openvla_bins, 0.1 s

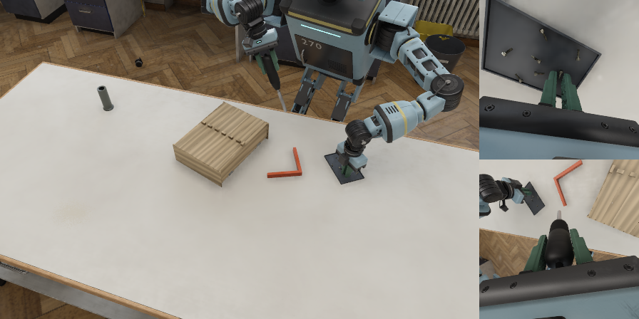R 105 -312 1271, 37 77 52, -92 20 35, 36. L 400 50 1396, 2 66 75, 49 65 -58, 10. Base. Camera 1107, -2 -66 -75

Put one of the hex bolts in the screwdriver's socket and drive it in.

128 128 128 128 128 128 0 128 128 128 128 128 128 23 128 128 128
